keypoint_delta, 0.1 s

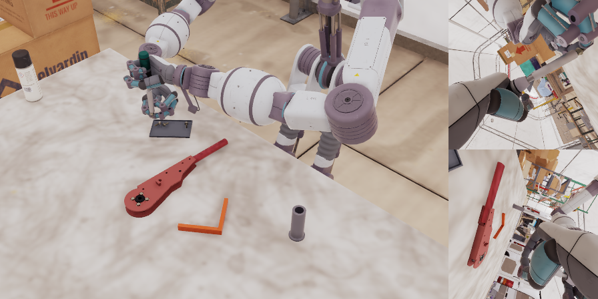R -258 1017 1315, -38 22 -90, 92 -4 -39, 0, tips 25 49 133, 28 67 135, 9 55 79. L -324 847 1288, -96 0 -28, 28 9 -96, 0, tips 47 -76 128, 30 -50 81, 7 -50 80. Base. Camera 1970, -2 66 75, 100 3 0

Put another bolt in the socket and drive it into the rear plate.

R500500500t503518489i504483488m500500500 L500502499499500500499500500t499497498i502492493m500496497 B500500500
